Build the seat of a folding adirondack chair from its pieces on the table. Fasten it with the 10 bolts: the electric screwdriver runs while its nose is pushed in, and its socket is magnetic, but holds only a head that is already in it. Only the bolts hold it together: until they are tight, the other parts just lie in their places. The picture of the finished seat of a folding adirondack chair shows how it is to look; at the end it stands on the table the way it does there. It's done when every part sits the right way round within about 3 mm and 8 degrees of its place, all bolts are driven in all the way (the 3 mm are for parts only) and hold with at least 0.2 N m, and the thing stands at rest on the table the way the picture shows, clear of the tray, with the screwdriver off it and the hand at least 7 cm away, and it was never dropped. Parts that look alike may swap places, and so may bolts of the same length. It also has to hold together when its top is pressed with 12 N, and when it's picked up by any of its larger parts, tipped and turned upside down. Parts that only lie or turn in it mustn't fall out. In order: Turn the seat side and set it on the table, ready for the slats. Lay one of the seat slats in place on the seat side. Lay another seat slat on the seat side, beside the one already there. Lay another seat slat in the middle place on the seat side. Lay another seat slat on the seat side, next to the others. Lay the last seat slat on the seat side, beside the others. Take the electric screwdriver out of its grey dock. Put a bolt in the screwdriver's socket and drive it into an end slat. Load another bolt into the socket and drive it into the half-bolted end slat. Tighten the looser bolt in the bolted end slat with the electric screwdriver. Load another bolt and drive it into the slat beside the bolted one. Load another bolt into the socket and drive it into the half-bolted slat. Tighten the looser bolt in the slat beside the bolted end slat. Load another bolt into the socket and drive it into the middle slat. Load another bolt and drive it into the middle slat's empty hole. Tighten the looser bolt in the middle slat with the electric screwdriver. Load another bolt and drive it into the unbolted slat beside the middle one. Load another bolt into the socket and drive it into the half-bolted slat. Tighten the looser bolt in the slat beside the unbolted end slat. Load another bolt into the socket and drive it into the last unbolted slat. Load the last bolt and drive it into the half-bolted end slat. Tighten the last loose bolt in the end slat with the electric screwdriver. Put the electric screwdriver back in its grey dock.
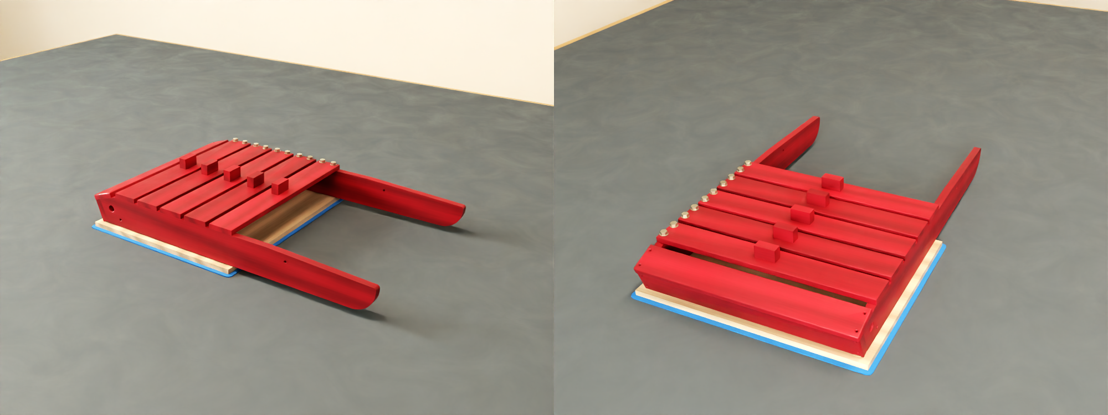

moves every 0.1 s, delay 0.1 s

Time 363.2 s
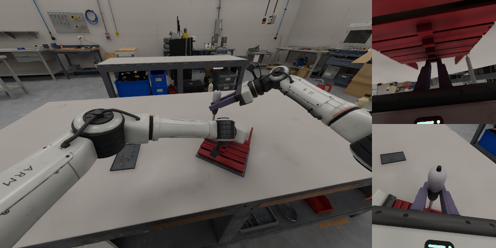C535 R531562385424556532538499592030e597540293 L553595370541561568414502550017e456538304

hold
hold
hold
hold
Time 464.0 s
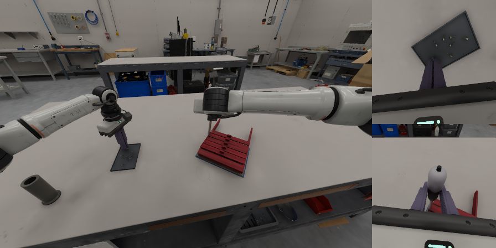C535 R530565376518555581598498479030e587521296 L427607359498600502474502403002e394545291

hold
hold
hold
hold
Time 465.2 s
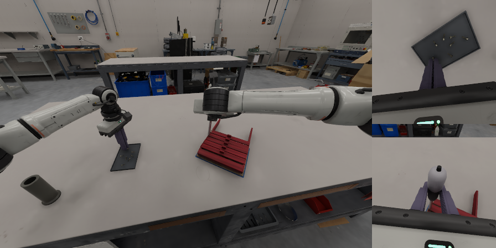C535 R530565376518555581598498479030e587521296 L427607359498600502474502403002e394545291

R500499501
R500499501
hold
hold
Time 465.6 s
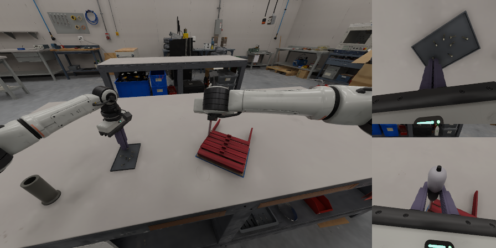C535 R530565376518555581598498479030e587521295 L427607359498600502474502403002e394545291

hold
hold
hold
hold
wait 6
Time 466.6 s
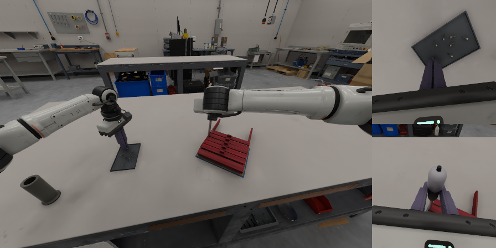C535 R530565376518556581598498479030e587521295 L427607359498600502474502403002e394545291

hold
hold
hold
hold
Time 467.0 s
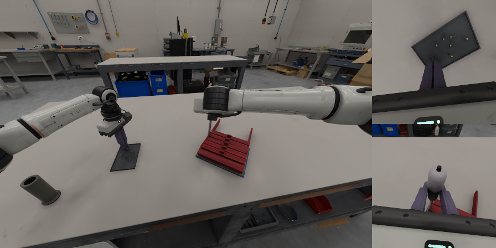C535 R530565376518556581598498479030e587521295 L427607359498600502474502403002e394545291

hold
hold
hold
hold
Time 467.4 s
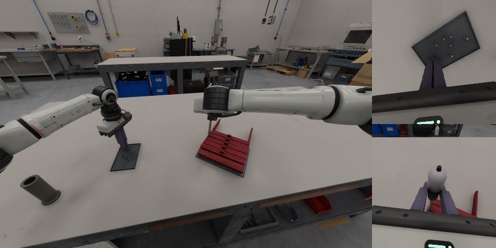C535 R530565376518556581598498479030e587521295 L427607359498600502474502403002e394545291

hold
hold
hold
R497500501499500497500 L500497500
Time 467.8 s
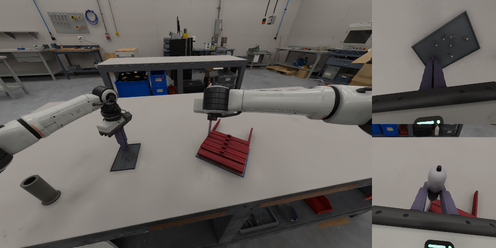C535 R530565376518556581598498479030e587521295 L427607359498600502474502403002e394545291

R494501502498500494500 L501491500500500499500
R490502503497500490500 L504481501500500496500
R486504505496500486500 L509472501500499492500
R484506505494500484500 L519471502499497485500
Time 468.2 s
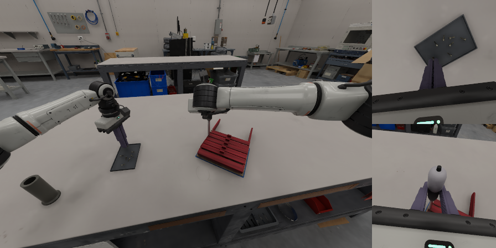C535 R526565377525556579597486479030e580520297 L428601359503600502474503403002e394544291

R484507506494500483500 L529475503498496479500
R485508505494500484500 L537481504498496476500
R487507504495499486500 L540488504498496474500
R491504503496499491500 L541494504497496473500
